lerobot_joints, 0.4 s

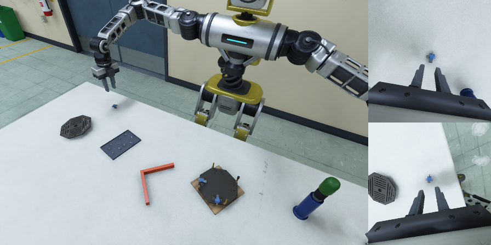R joints 65 102 -84 104 -89 71 103, 283 -529 124, 0 -1 -100, -98 19 0, 27. L joints 48 71 -60 58 -96 75 14, 403 591 53, 0 0 -100, 50 -87 0, 27. Torso joints 412. Base. Camera 842 157 658, -66 -32 -68, -47 88 4
{"right_j1.pos": 65.2, "right_j2.pos": 102.5, "right_j3.pos": -84.0, "right_j4.pos": 104.3, "right_j5.pos": -89.5, "right_j6.pos": 70.9, "right_j7.pos": 103.3, "right_grip.pos": 25, "left_j1.pos": 48.2, "left_j2.pos": 70.9, "left_j3.pos": -59.7, "left_j4.pos": 58.3, "left_j5.pos": -95.8, "left_j6.pos": 75.1, "left_j7.pos": 14.3, "left_grip.pos": 24, "t1.pos": 411.9, "forward.pos": 0.0, "left.pos": 0.0, "turn_left.pos": 0.0}

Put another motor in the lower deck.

{"right_j1.pos": 65.2, "right_j2.pos": 102.5, "right_j3.pos": -84.0, "right_j4.pos": 104.3, "right_j5.pos": -89.5, "right_j6.pos": 71.0, "right_j7.pos": 103.3, "right_grip.pos": 25, "left_j1.pos": 47.7, "left_j2.pos": 70.6, "left_j3.pos": -59.6, "left_j4.pos": 57.6, "left_j5.pos": -95.4, "left_j6.pos": 74.3, "left_j7.pos": 14.2, "left_grip.pos": 24, "t1.pos": 411.8, "forward.pos": -0.3, "left.pos": 0.0, "turn_left.pos": 0.0}
